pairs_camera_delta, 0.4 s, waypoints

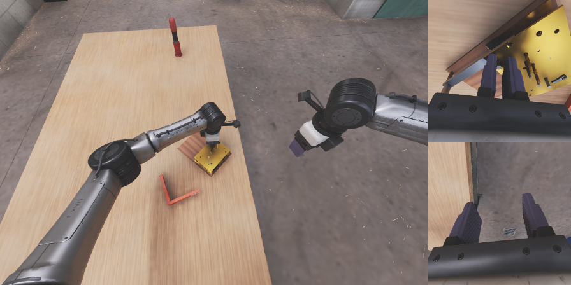R 261 7 476, 0 47 88, 90 -38 20, 60. L -7 -11 737, 0 47 88, 4 88 -47, 12. Base. Head 2 62. Camera 706, 0 -47 -88

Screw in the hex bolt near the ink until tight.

R: position x=+0 y=+0 z=+0 rotation rx=+0.0 ry=-0.1 rz=+0.1 | L: position x=+0 y=+0 z=+0 rotation rx=+0.0 ry=-0.8 rz=-1.4 grip=-3 | base forward=+0 left=+0 turn_left=+0.0 | head pan=-0.1 tilt=-0.1
